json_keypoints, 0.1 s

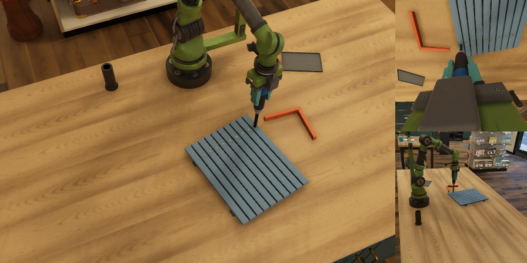R 337 101 177, 1 0 -100, 18 -98 0, 32. Camera 1026 -385 1171, -53 22 -82, 38 92 -1
{"arm": {"points": [336.0, 101.6, 297.1, 331.9, 126.7, 177.0, 341.4, 75.6, 177.2]}}

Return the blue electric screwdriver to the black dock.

{"arm": {"points": [335.2, 101.2, 293.3, 334.7, 110.9, 173.3, 338.4, 91.3, 173.3]}}
